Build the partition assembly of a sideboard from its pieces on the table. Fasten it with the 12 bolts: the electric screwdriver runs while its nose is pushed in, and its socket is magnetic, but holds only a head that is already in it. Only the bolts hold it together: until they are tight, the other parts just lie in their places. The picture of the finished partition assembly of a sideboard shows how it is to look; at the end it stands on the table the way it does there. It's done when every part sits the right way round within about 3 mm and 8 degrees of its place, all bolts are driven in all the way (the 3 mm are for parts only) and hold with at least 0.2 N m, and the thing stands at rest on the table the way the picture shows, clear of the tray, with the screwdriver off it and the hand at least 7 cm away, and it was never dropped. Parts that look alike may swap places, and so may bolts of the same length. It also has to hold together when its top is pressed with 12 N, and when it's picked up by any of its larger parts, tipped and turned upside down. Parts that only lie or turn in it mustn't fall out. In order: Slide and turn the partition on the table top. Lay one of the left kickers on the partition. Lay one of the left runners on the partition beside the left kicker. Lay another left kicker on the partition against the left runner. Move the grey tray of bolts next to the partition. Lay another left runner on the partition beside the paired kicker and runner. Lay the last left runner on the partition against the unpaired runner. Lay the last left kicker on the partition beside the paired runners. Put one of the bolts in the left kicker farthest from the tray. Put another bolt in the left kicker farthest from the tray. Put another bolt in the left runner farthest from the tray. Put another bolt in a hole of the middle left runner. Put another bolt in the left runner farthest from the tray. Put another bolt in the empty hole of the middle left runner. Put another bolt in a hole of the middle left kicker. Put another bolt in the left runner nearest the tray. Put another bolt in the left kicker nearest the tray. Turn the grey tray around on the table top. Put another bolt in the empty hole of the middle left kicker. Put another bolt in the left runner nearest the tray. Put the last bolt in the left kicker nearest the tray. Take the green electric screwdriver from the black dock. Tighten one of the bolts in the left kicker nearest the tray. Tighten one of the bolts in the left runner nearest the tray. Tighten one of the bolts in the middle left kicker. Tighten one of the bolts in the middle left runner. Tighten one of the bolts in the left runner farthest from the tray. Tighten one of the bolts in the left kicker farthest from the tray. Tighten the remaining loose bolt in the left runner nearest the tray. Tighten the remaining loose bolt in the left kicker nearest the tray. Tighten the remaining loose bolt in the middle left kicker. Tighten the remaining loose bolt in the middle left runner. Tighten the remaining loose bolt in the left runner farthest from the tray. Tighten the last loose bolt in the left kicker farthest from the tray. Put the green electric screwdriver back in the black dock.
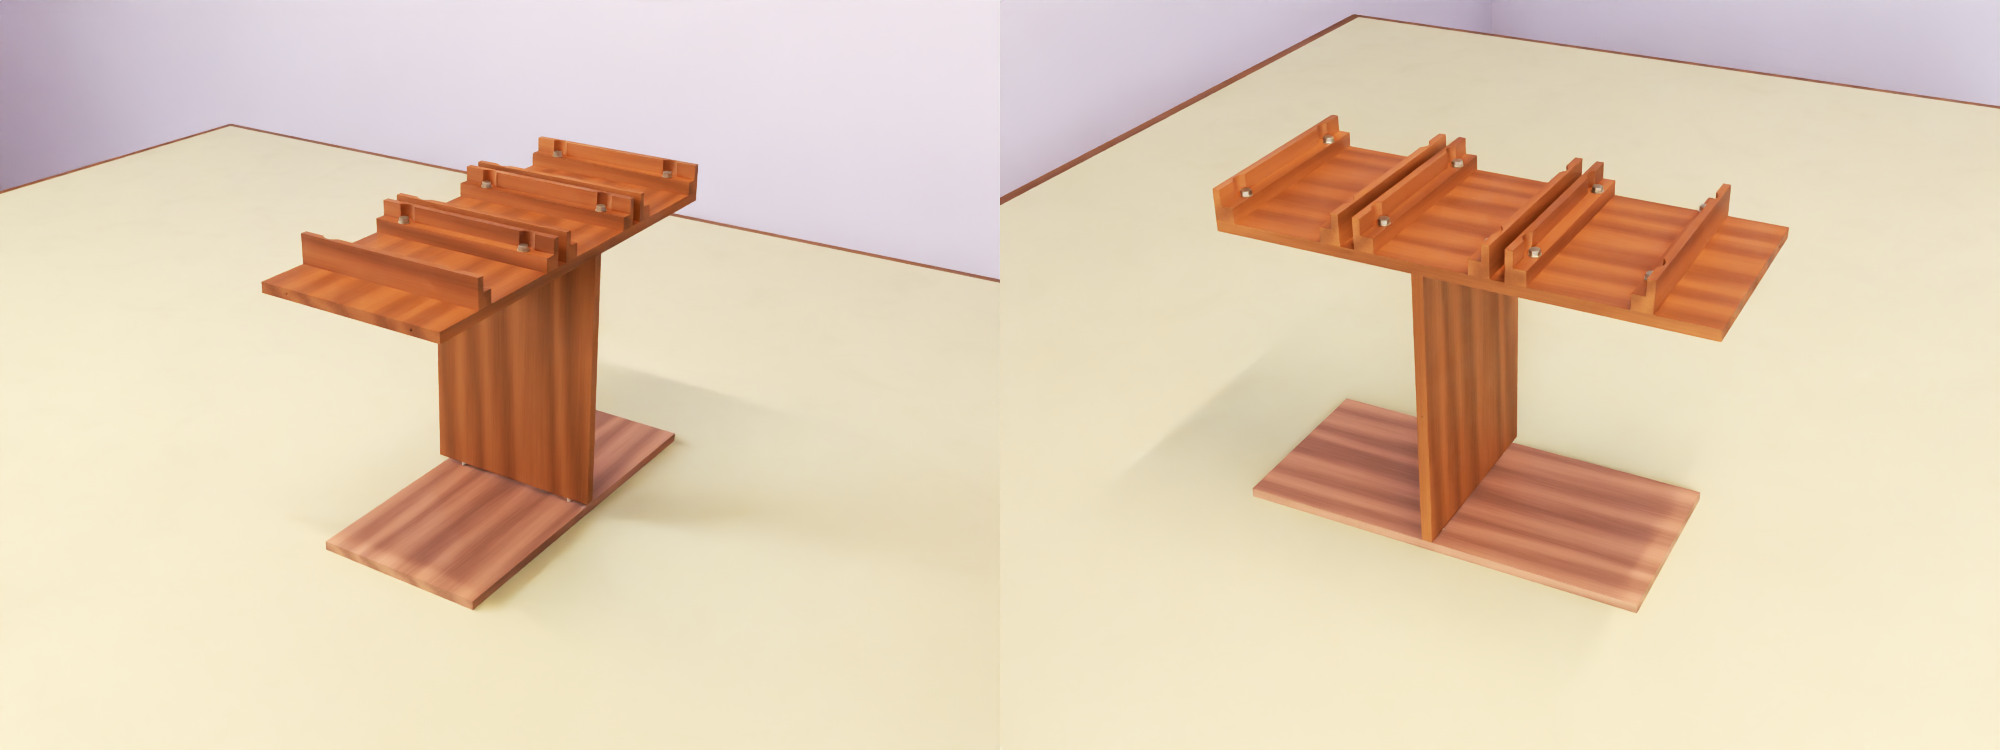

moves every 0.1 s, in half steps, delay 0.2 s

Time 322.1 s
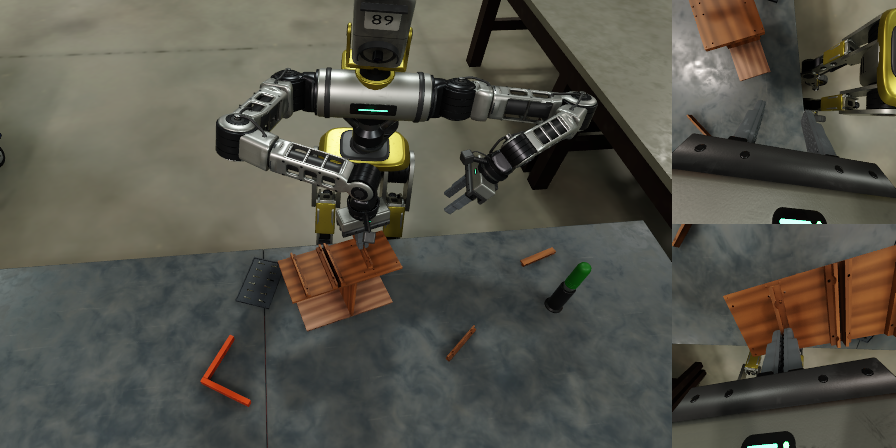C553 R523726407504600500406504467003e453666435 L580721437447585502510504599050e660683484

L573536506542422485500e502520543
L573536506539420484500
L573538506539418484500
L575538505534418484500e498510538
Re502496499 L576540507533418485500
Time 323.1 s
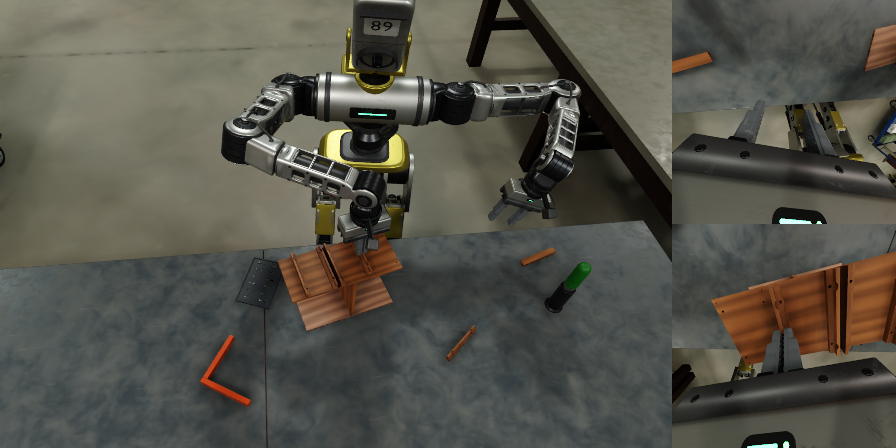C553 R523730406500600500406500466003e456668434 L621741440470595501405470496050e661690507

L577536504520412486500e496502515
L578536506517412485500
L577534504516412486500
L577534504513412485500
L579538507511412486500e497502508
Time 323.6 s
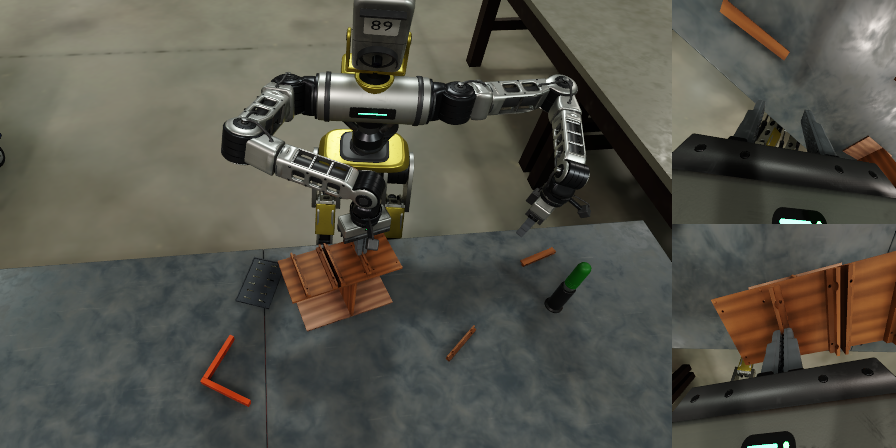C553 R523730406500600500406500466003e456668434 L642751441483598500438489422050e660690512

Re501492497 L577536508508412485500
L573534506505414487500e500502500
Re501496497 L568530504503424488500
L562526504502440490500e500510496
L548518504501462493500
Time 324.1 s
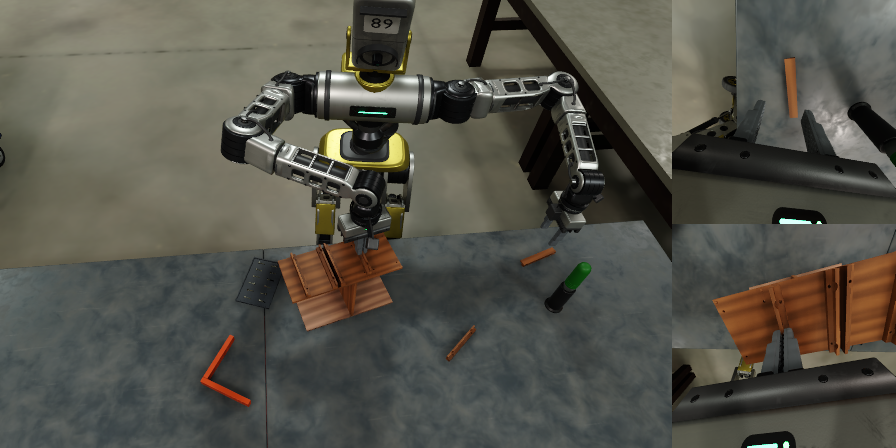C553 R522730406500600500406500466003e456667434 L662762443495600500516500401050e660688513

L533516504500482496500
L518506500499494498500
hold
hold
hold
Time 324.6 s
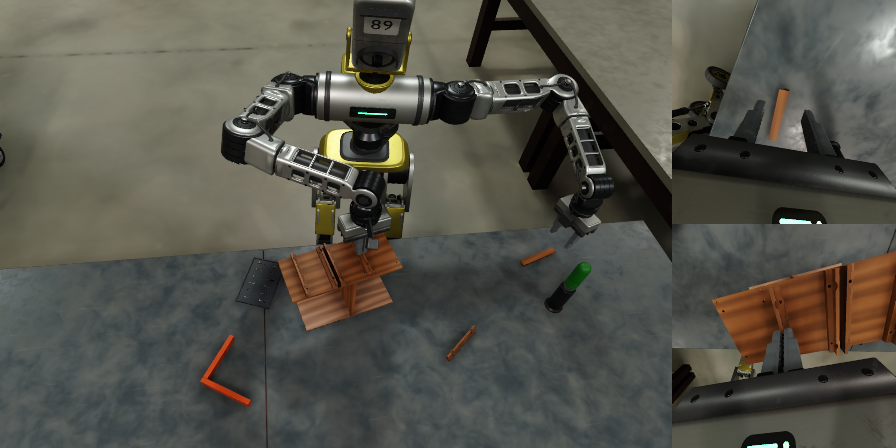C553 R523729406500600500406500466003e456667434 L672765443499600500540500408050e660689511

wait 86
R500502500 L499506498500500500484
R499506498 L495518498
R499512498499498503500 L490536498
R499514498 L488556497
R501514497 L489564496
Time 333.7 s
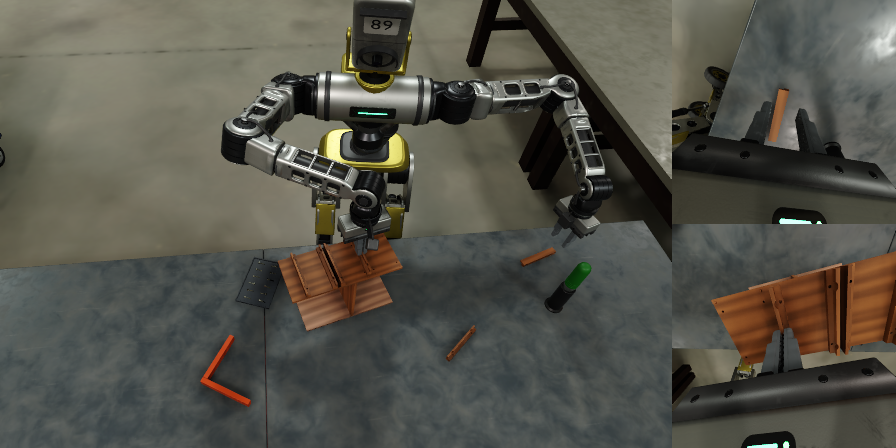C553 R522730406500600500406500466003e456668434 L671767443500600500540500408034e660689511

R500512500 L492554497
R498508501 L496538500
R498504501 L498524501
R500504500 L500512500
hold
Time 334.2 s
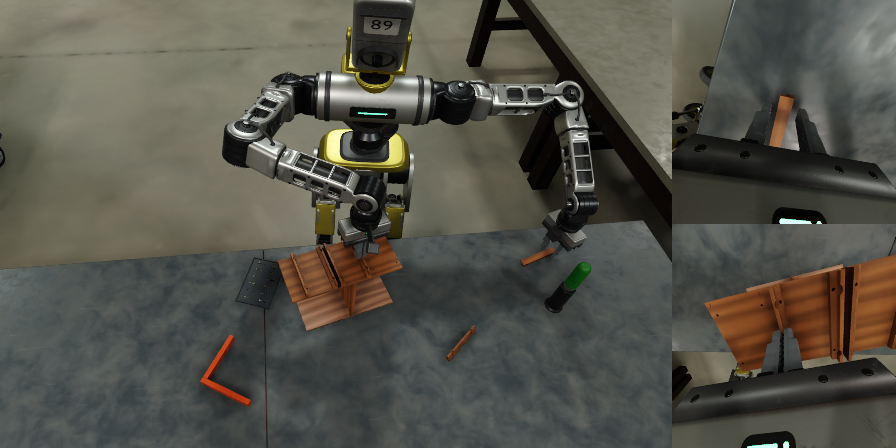C553 R522733406499600499406499465003e456669434 L669781443500600500540500408034e661689504

hold
L500500500500500500466
hold
hold
hold
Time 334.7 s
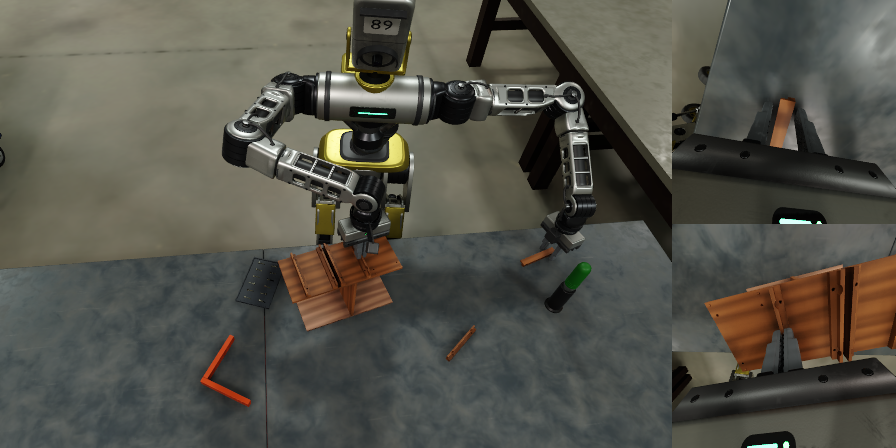C553 R522733406499600499406499465003e456669434 L669783443500600499540500408017e661689503

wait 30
R500504500502500499514 L500494500
R497504499502500499509 L498484501
R497500499 L494470501500504500500
R500490500 L485454500501516502500
R501478502500498500500 L471446500500532504500e496504529
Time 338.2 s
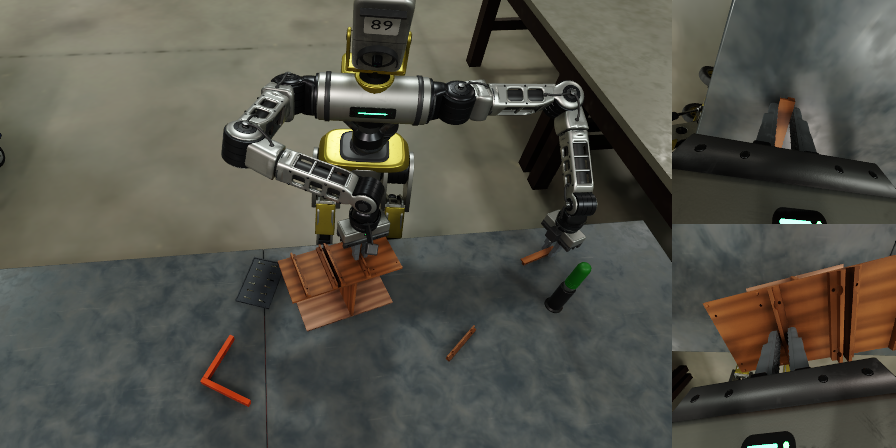C553 R522734406500600500406500465012e456669434 L669780443500600500539500408017e661689504

R502462504499492498500 L455446499498552510500
R501452506498482496500 L443452496497570512500
R501450511498466490500 L432458496496582511500
R500454515496448486500 L424464498493586512500e499504507
R499462521493434481500 L422466499492586515500
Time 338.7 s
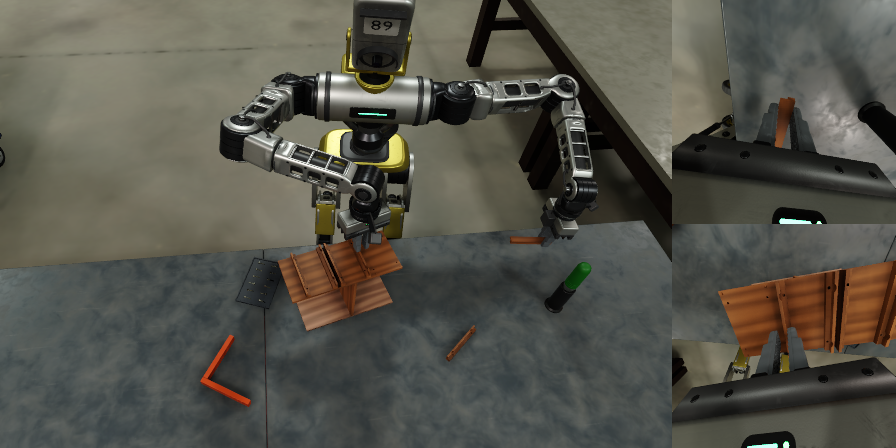C553 R522725407502600499411502455012e455667435 L657766442493600500494499400017e660689511

R498468525491426480504e454508515 L427464499489588514500
R499472522488424479500 L428462496486588513500e501504497
R501474522484424479500 L427462494484586514500
R501474522482424480500e458516515 L422462490483586515500
R499470522477426480500 L419462492481586516500e504502480
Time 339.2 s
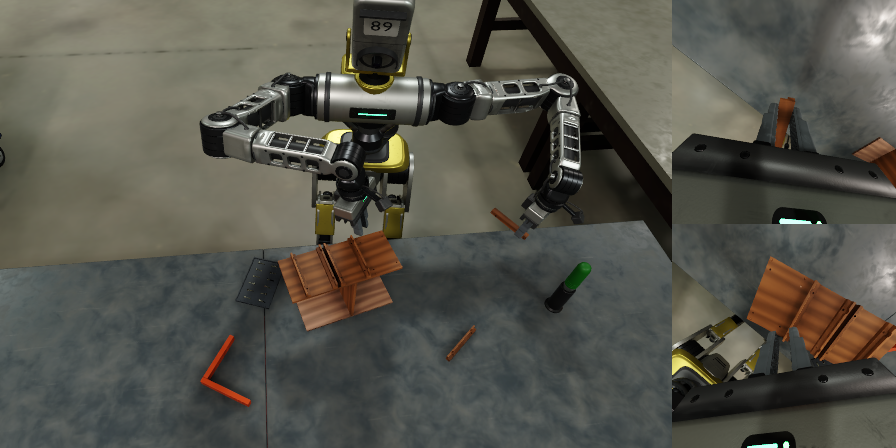C553 R522715413521598498457507410016e444668439 L637756442481598500423485438017e660689512

R499470522473426480500 L420462495478586515500
R499470522471428480500 L424460498475584514500
R499468522468428479500e466516518 L428460496472584515500
R498470523467430480500 L427462494472584515500e503502474
R498470523462432480500 L426462493470582516500
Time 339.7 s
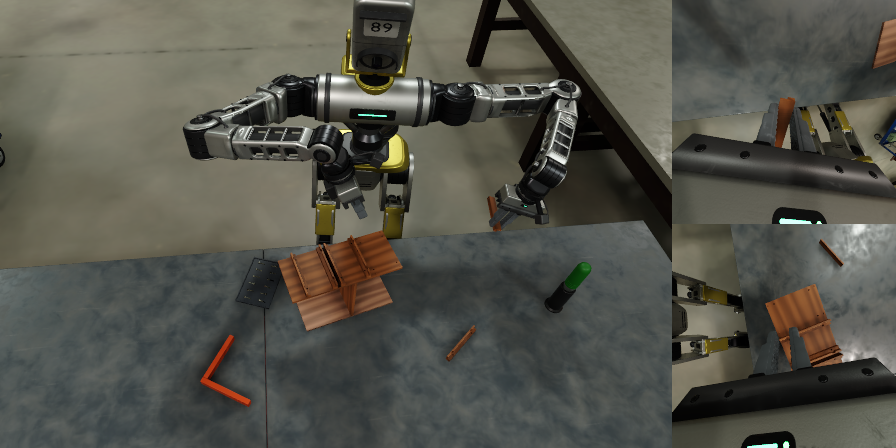C553 R522707419542591496525484404016e434674443 L616745440468595501407469517017e661690507

R499472522460432481500 L424464493467582515500
R503472521456434481500 L424464493465580514500
R508482518454438482500 L427464494463580515500
R513496514454442482500e484528512 L427462494461578516500
R519510509459450484500 L427462494459578517500
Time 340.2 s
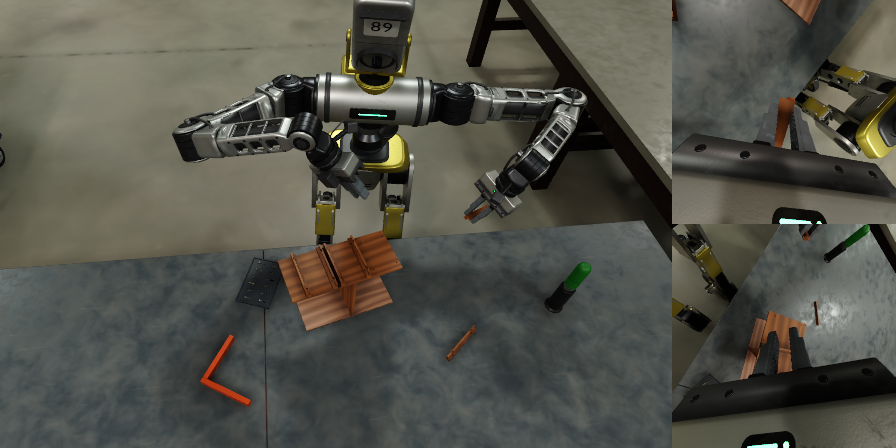C553 R522699425560580496568446450016e426681448 L595735439457590502453476585017e661690497

R527520505467462487500 L427460494457576516500e496482453
R530524503478476490500 L427460494455574517500
R523522502488488497500 L425464495452574516500
R513514500496496500500 L423464496450574517500e487480444
R506506499e505508496 L424462493449572517500
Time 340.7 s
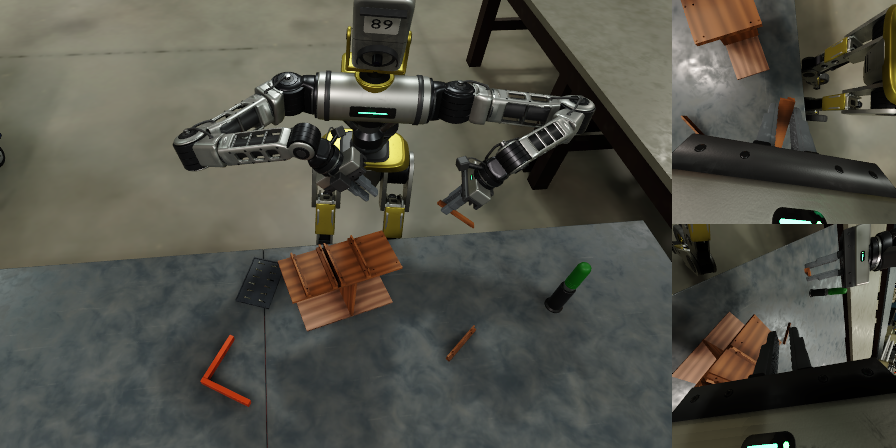C553 R529703427570571496571429495016e425688449 L575724437445584502525513596017e660686484

L426460493448570516500e480478443
L426462497446568516500
L427464499445564515500
L429470500449558515500
L432480496458550513500
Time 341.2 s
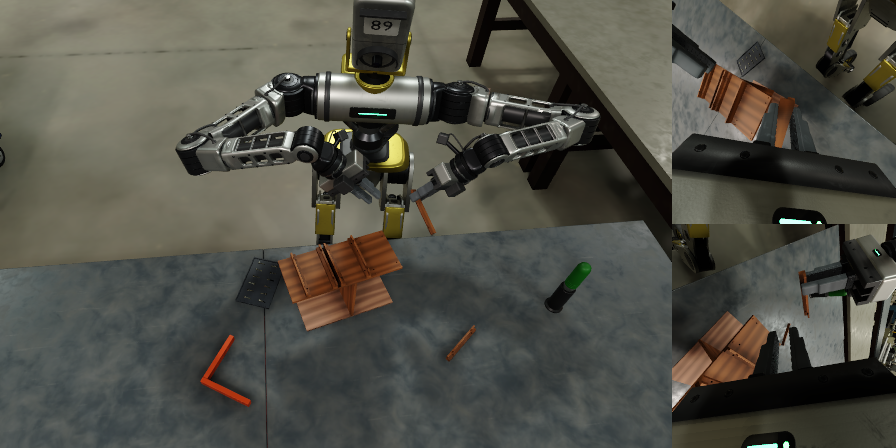C553 R530704427570571496571429496016e426690448 L554714436435576503569558543017e655681468

R500500500 L435494497467536509500
L442502498477522507500e467488453
L459504502489510505500
L478502499
L491502500500500500500
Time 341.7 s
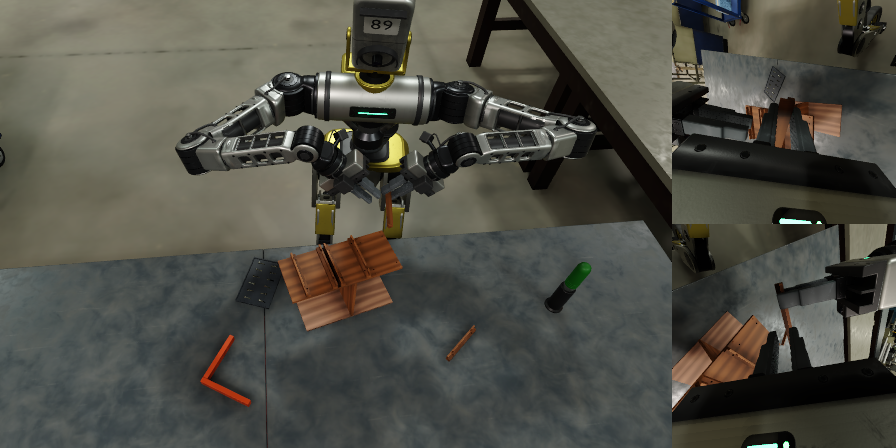C553 R530704427570571496571429496016e426690448 L536711436430571503571570497017e646678453

hold
hold
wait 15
R500502500
R504504498
R508508498
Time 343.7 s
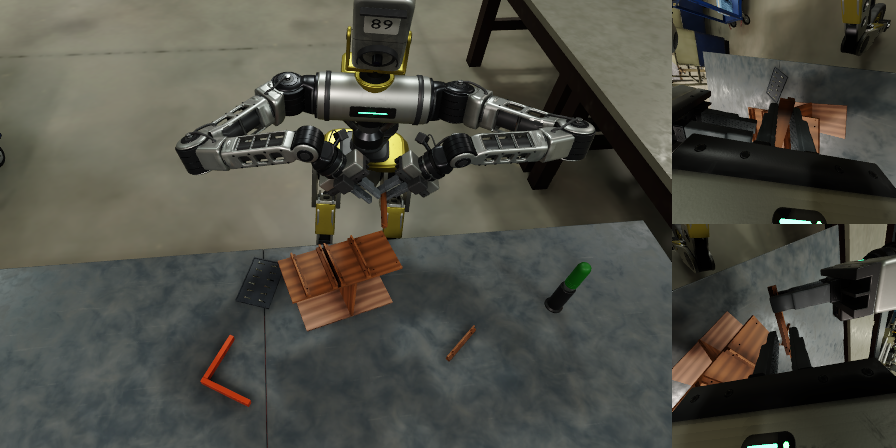C553 R530704427570571496571429496016e426690448 L535711436429571503571571496017e644677450

R513514499
R517520499
R520522500
R518518500
R513510499
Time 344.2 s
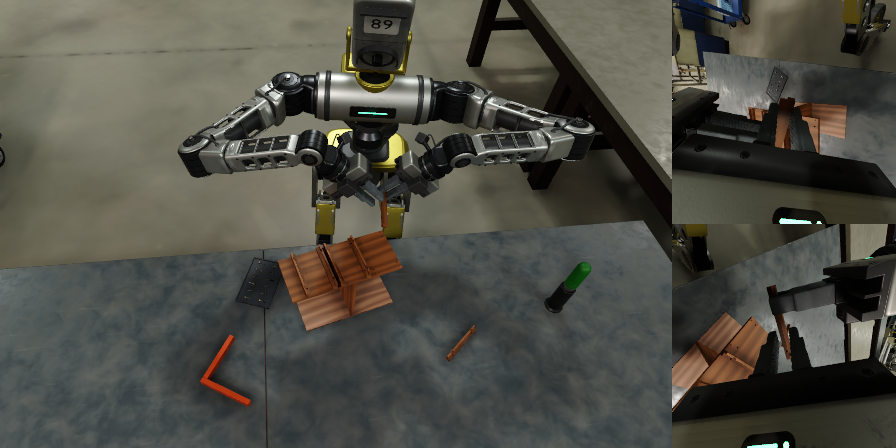C553 R532707427570571496571430496016e428691446 L535711436429571503571571496017e644677450

R508506498
hold
hold
R499500498500500500484
hold
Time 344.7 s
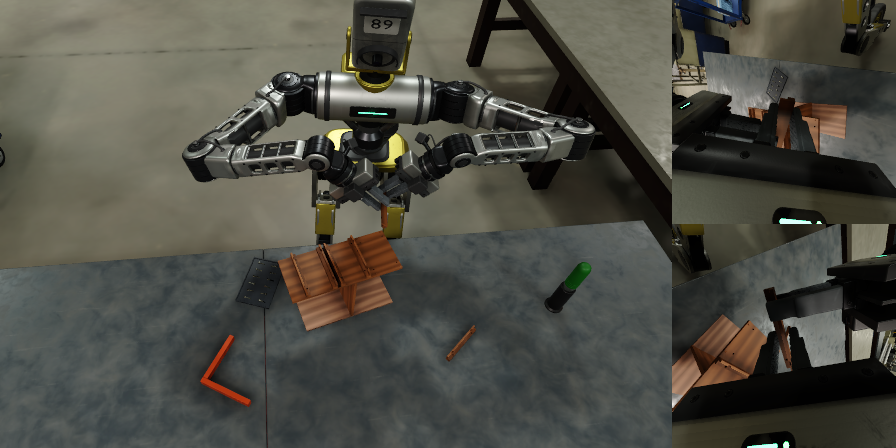C553 R536710426570571496571429496016e430692445 L535711436429571503571571496017e644677450

hold
hold
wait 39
L500500500500500500523
hold
hold
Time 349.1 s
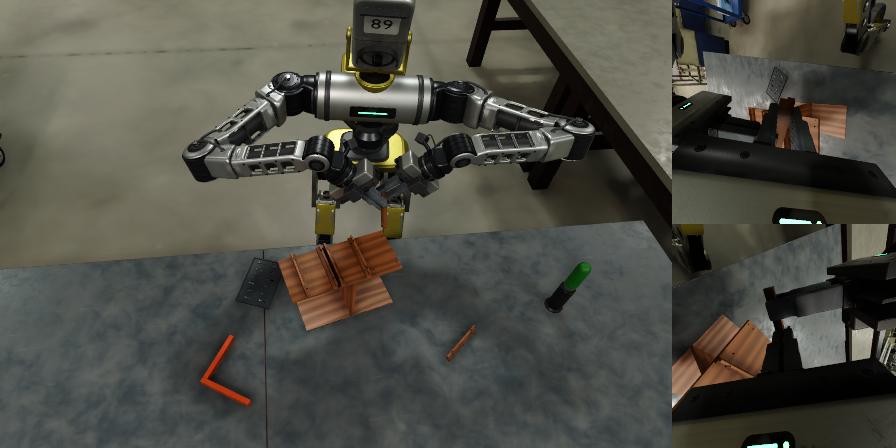C553 R536710426570571496571429496003e430692445 L535711436429571503571571496017e644677450

hold
L502498499
L506492499
L516486497
L530476493502498499500
L542474487507492497500
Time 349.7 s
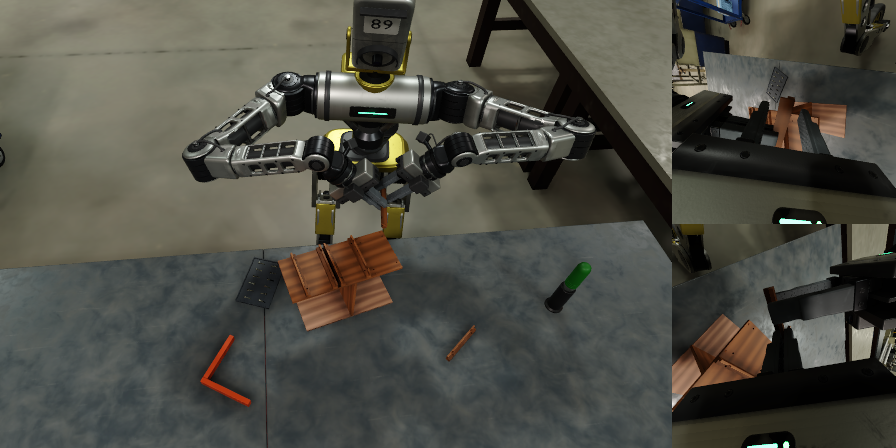C553 R535710426570571496571429496003e430692445 L536710436429571503571571496040e644677451

R500500500503502501500 L549488473517482490500
R501502497506508504500 L549510453526470485500
R498506492515520508500 L545538435537454480500
R496508486525534515500 L542558425544444475510e484492481
R494512483534548522500e523458483 L540566424543440473500
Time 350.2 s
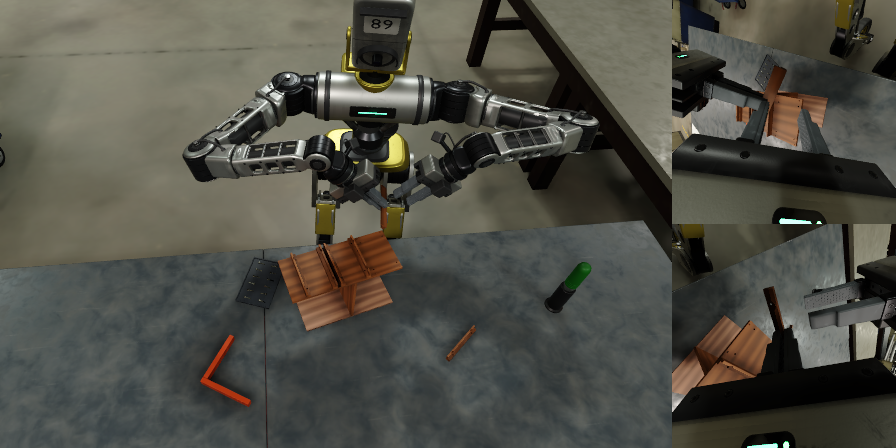C553 R536710426569572495572431490003e430692444 L547708428435576503575563520040e648677456

R492514482539560526500 L540566424540436472500e475492470
R491514480538568529500 L540570426537432471500
R490516478535572528500e540456481 L540570424534430473500
R488514479530574526500 L536562421529430473500
R489516481525576526500 L537564423528430474500
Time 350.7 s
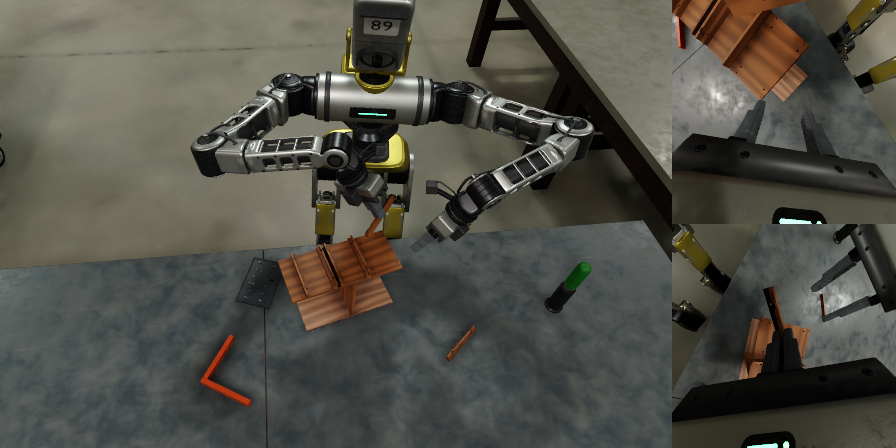C553 R534714421547588491563459434003e437683440 L558727407455589502554526580050e643676449

R489514481521578526500 L538566420523428474500e454496458
R491512480518578525500 L540572420519426474500
R490512478511580524500 L539572418514424474500
R490512478507582523500 L541572417512424474500
R492508477502582523500 L542568421509426476500
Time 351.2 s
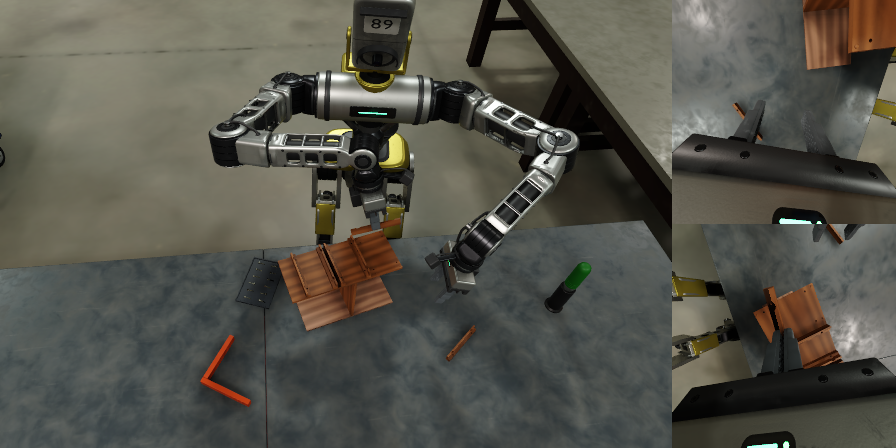C553 R531718415516598488506487401003e449671435 L569745385478597501492497600050e631676438

R490508478496580524500 L541564428505432478500
R490510478490580522500 L532556436502444481500
R490512483486580522500 L522544448500460487500
R490516487483576521500 L514530465498478492500
R492520493481568520500 L508518479498492496500
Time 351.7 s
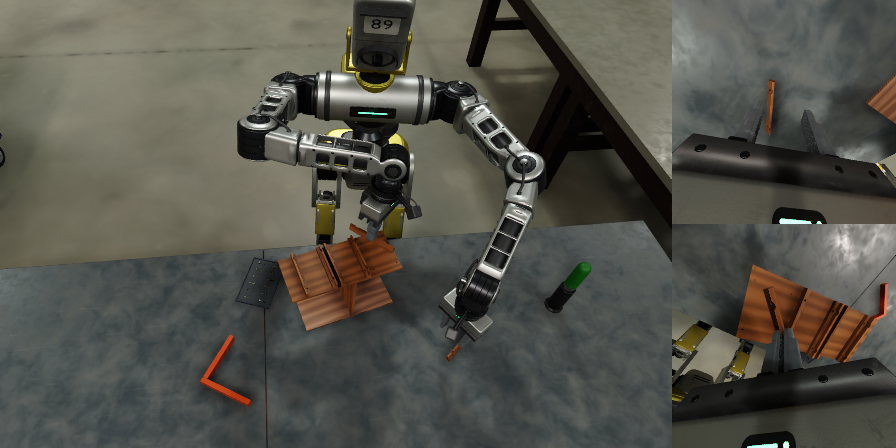C553 R528720409484598485438478424003e465664433 L579762365497600501435498576050e613684428

R494528496483552515500
R496532500487536510500 L499502498
R498528501494518505500
R501520502498506501500
R501510502500502500500
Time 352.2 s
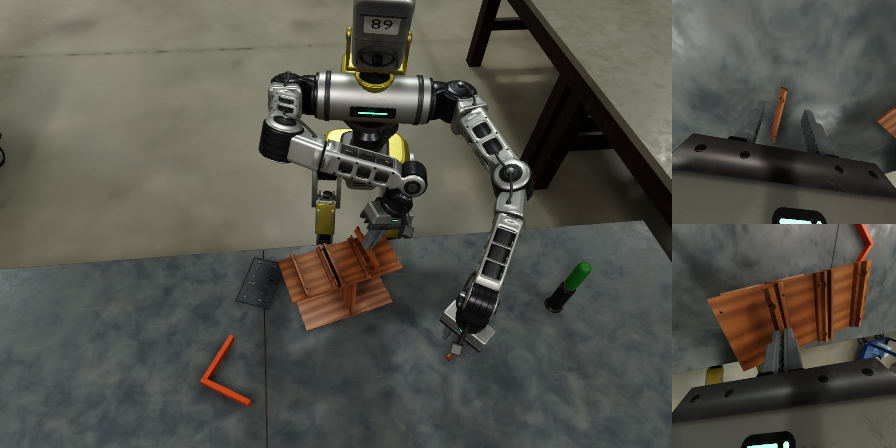C553 R526727407462591485415459467003e477664432 L581765362500600500430500572050e607688426

hold
hold
R500500500
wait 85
L500500500500500500466
R500504500 L504506505
R502508499 L511514510
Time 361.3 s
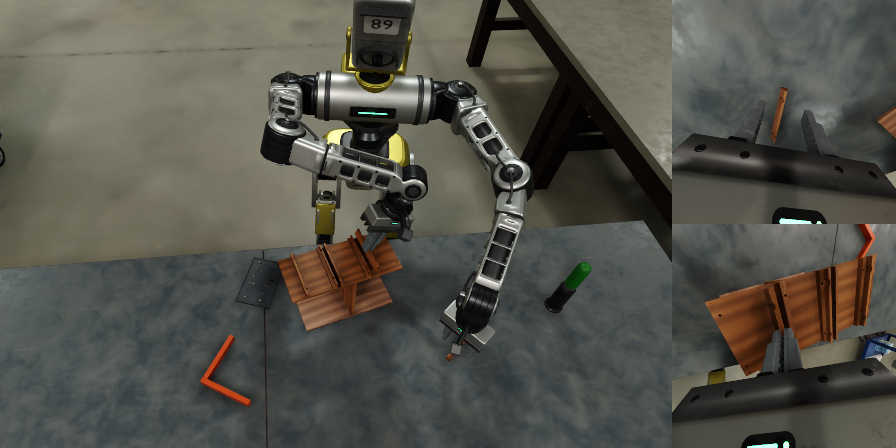C553 R526729408462591486415459468003e478666432 L581765362500600500430500572050e607688426

R502512499 L524526522
R502512499 L531538534500498500500
R500510500 L531544534
R500508500 L525542526e522506510
R500506500 L514534516
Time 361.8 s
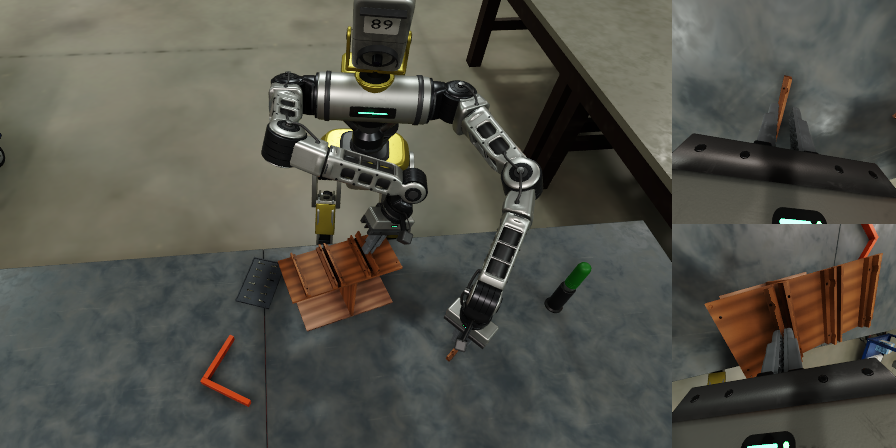C553 R526732407462591486415459468003e478667431 L586772367500600500430500571016e613689428

R500506500 L504526509
R500504500 L503520505
L502510499
hold
L498502501
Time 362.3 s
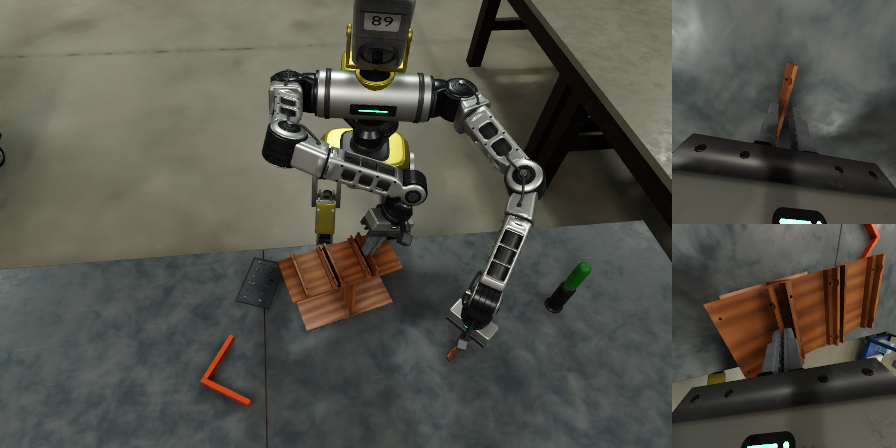C553 R526733407462591486415459468003e479667431 L589780370500600500430500571016e616692429

L498500501500500500484
L500500500
hold
hold
hold
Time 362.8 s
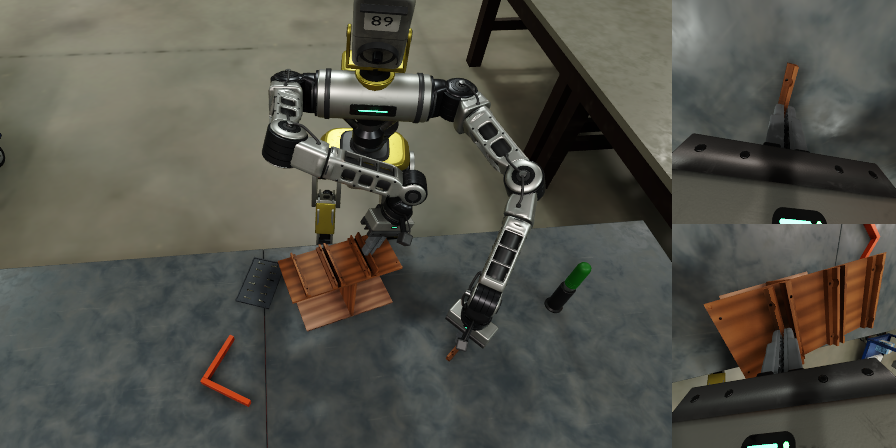C553 R526733408462591486415459468003e479667431 L589780370500600500430500571003e616692429

hold
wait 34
R500500500500500500515 L500496500
R500500500500500500507 L500486500
R499498498 L501468502500502500500
R502496499 L497446504500510500500
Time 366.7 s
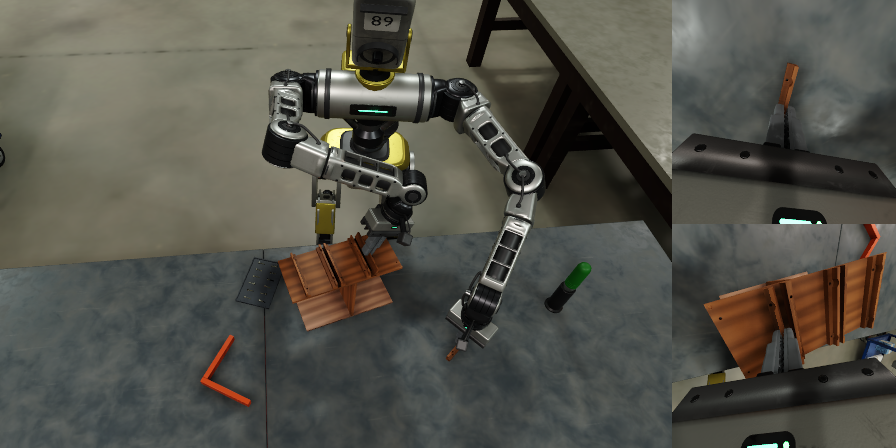C553 R526733408462591486415459468015e479667431 L589780370500600500430500571003e616692429

R504492500 L493426508500520500500
R505482502 L487412510503532501500
R500472504497500499500 L485406516503542501500
R487462506496502497500 L481404520500550500500
R468458506493504494500 L477402522500554500500
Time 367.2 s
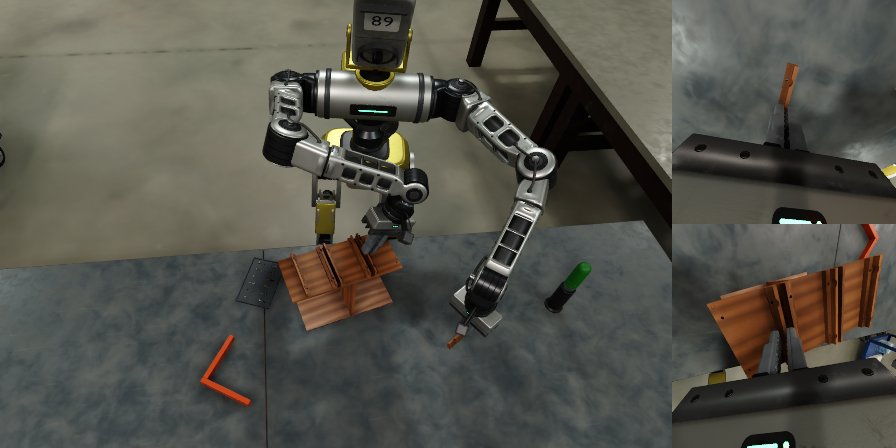C553 R527731408462591486415459468010e479666431 L588764372500600500441500581003e620682431

R443460505491506491500 L476404520502556499500
R424468502488510488500 L477408517502556499500e501454511
R411476504486510484500 L476412520502556499500
R408480506486510484540 L471420527500554500500
R405482505486512484500 L462434533500554500500
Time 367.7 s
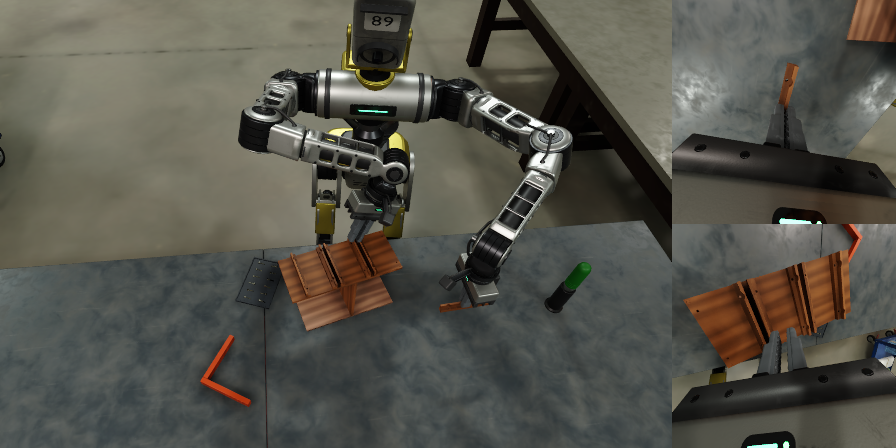C553 R515721409467592480411463475010e464659435 L582737377500600500488500599003e624670435

R407484504486512484500 L454452544500556500500
R408486506488510484500 L442470556502556499500
R410488505487510482500 L435484564502556499500
R410490505487512482500 L428494569501556502500
R408490506490512483500 L427500571501556502500e480488494
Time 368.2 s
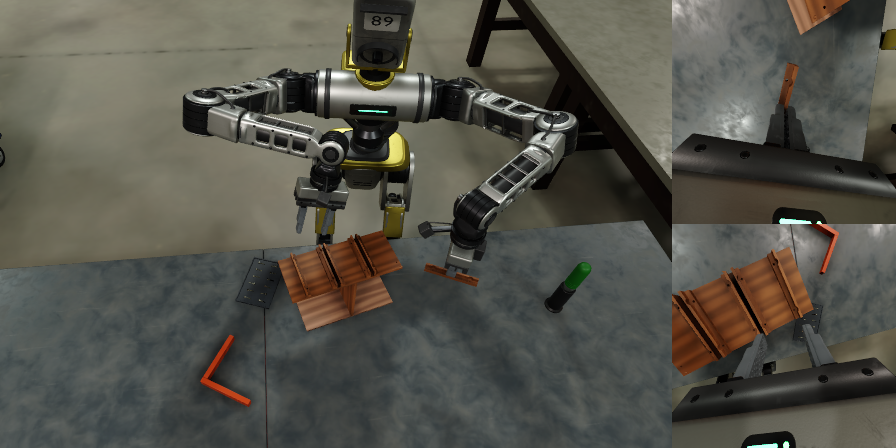C553 R490716410480593470404475489050e432660448 L571721388501600500540500592003e624662437

R406486506490512483500e421534601 L424504573500556500500
R408484506490510483500 L424508569502554499500
R419484507491508485500 L430512559503550501500
R436486505492508488500 L446522545501542502500
R458490504494506492500 L467534529501532502500
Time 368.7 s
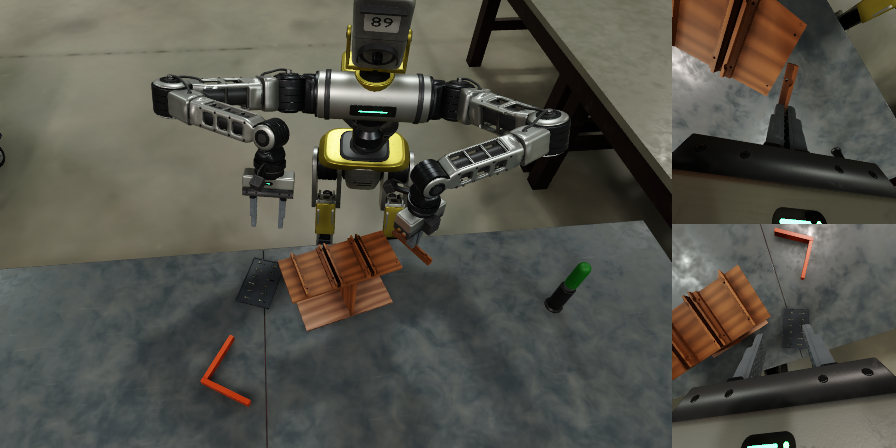C553 R465712412493592461400492501050e409670474 L550721407501600500581500558003e617660434

R477496502497504495500 L484536514500520500500
L495532504500508500500
L499520498
L501508497
R500500500 L501502497500500500500
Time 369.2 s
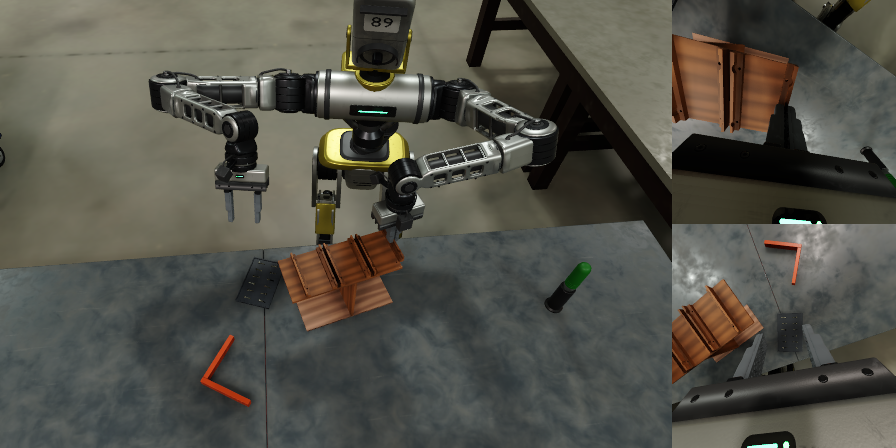C553 R454710413498591458400500505050e404675485 L542729415500600500594500535003e612663431

hold
hold
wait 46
L500502500
L501506497500502500500
L500510496
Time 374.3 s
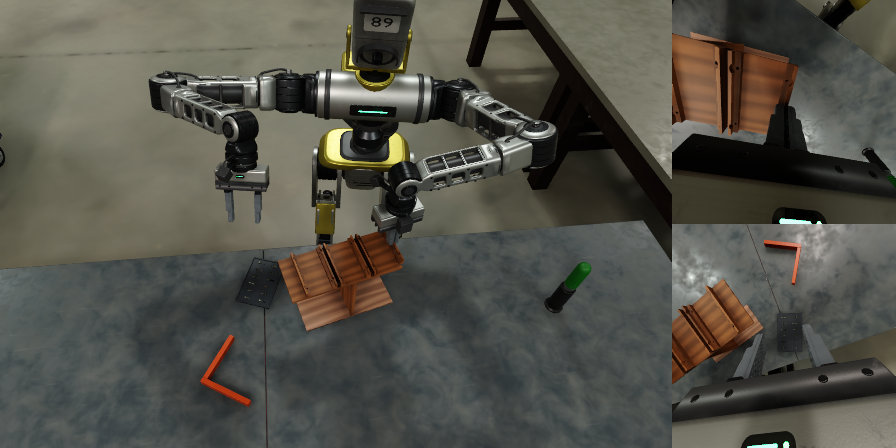C553 R454710413498591458400500505050e404675485 L542730414500600500594500535003e612664431

L500510496
L501508497
L500508500
L500506500e497496499
L500504500
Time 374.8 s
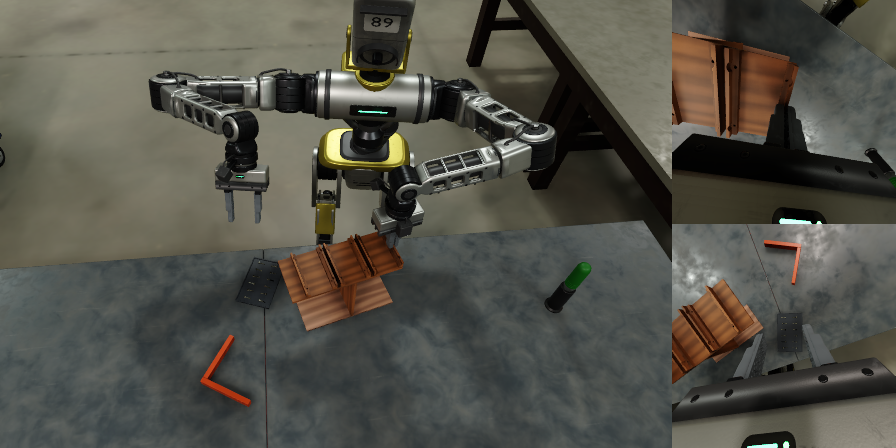C553 R454710413498591458400500505050e404675485 L542732413500600500594500534003e611665430

hold
R500500500
hold
hold
hold
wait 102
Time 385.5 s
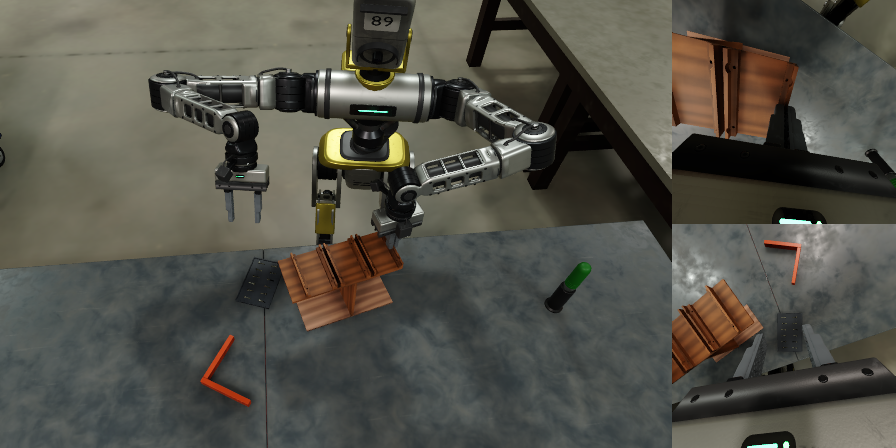C553 R454710413498591458400500505050e404675485 L542733413500600500594500534003e611665430

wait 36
R500500500500500500476 L500500500500500500514
L500500500500500500509
hold
hold
hold
hold
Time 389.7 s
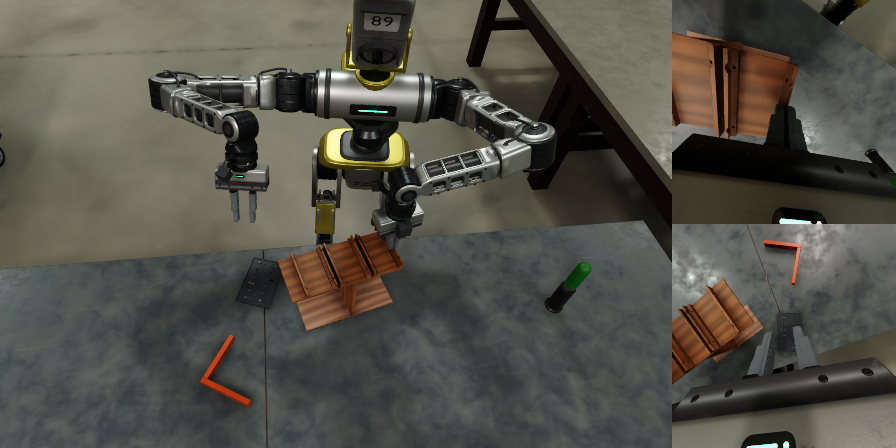C553 R454710413498591458400500505026e404675485 L542733413500600500594500534003e611665430

hold
hold
L500496500
L500490500
L500482500500498500500
L505470502500494500500
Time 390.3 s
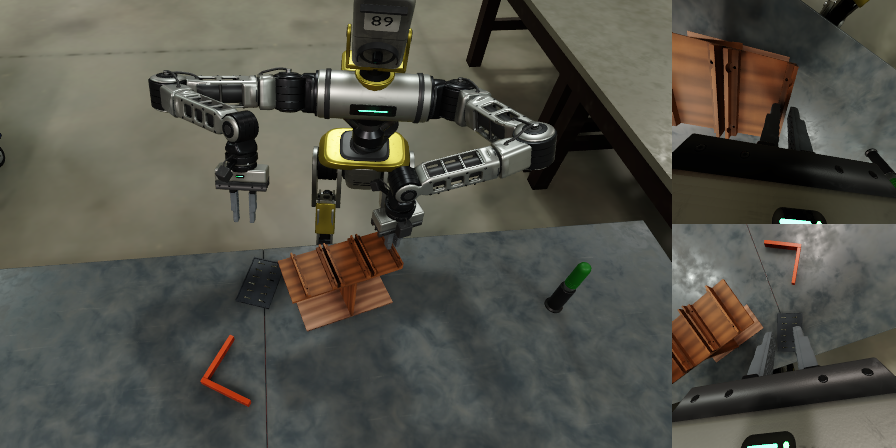C553 R454710413498591458400500505026e404675485 L542733413500600500594500534012e611665430

L512460501498484501500
L523458498494468501500
L535462495492452502500
L545472492491434504500
L553480491489424505538e547478535
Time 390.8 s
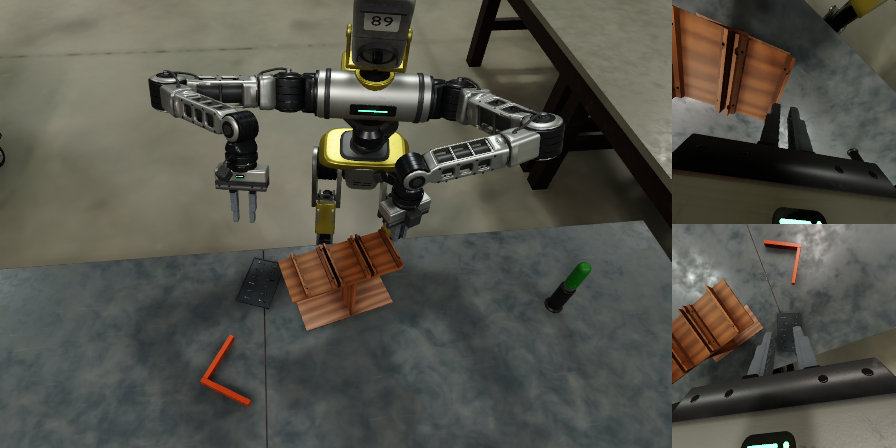C553 R454710413498591458400500505026e404675485 L546723413500600497586502551012e614660433

L558482491488420508500
R500502500500498500500 L558482493487418510500
R499504498500496500500 L560488492488418512500
R499514498501490497500 L560490492488418512500e549498543
R497532499502476495500 L560490492489418514500
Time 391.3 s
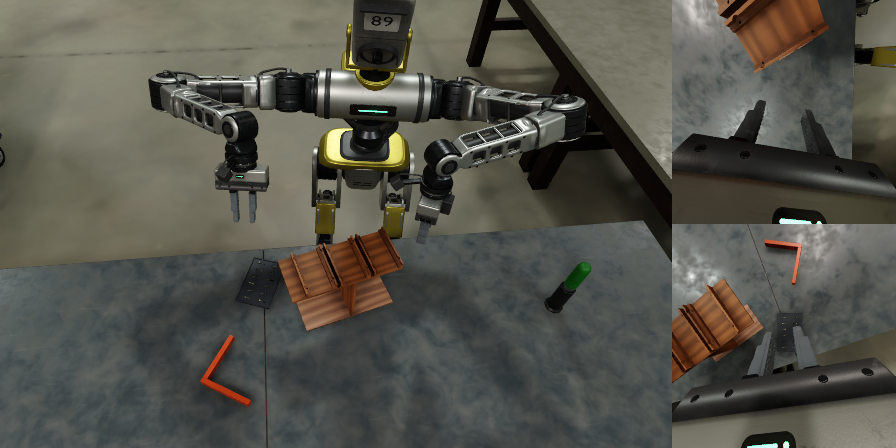C553 R454710413498591458400500504026e404675485 L561718411498599485530514594050e628656443

R494554496500462491500 L558486493489418518500
R494576492499448487500 L561486494490420520500
R496590491497438484500 L561486494490420520500e545512550
R498594490493432481500 L560488492489420523500
R498590490489432481500 L558488491488422526500
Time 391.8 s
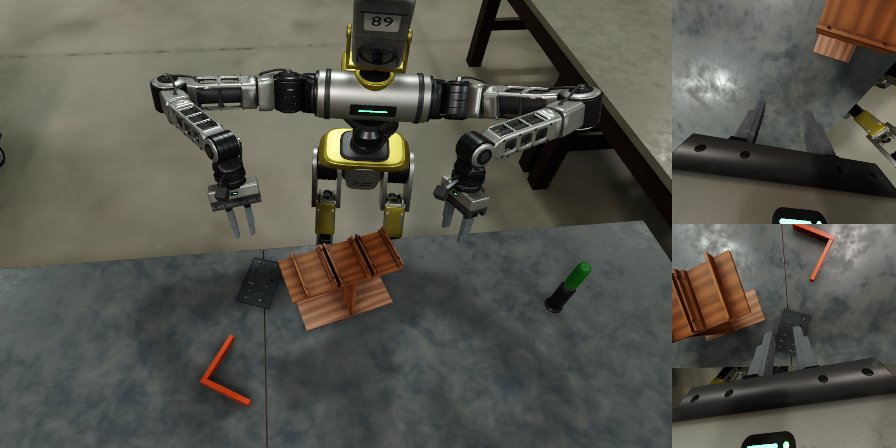C553 R453724412519590461405508471026e402681492 L578714409498596474453522585050e642659455

R497584495486438480500 L556490492489426525500
R496578497482442480500 L552490493491432524500
R492576497479444479500 L546490494491440524500
R491576495477446480500 L542490496492448521500
R490580493474448477500 L533492496494462516500
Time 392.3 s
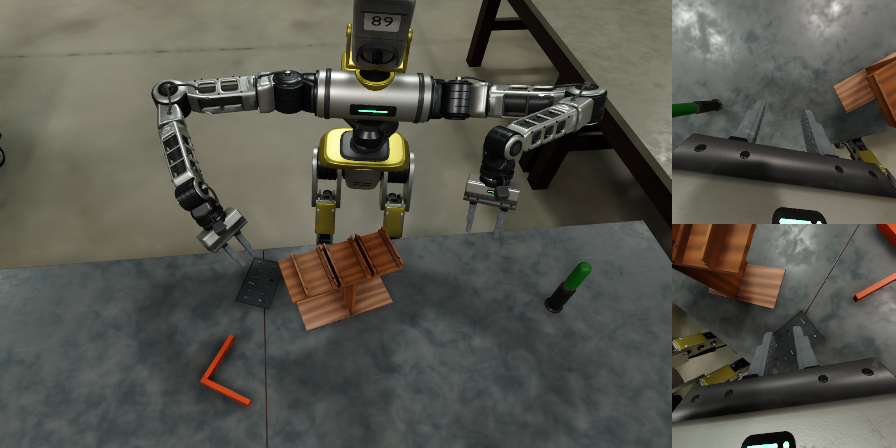C553 R452748410556579473440516422026e402686493 L593711407497593462406510532050e652666468

R489582494471450476500e519552442 L522496496496474511500e508506518
R490576493473458480500 L511498499498486505500
R495568498479470483500
R497550499487484491500
R497532499494494496500
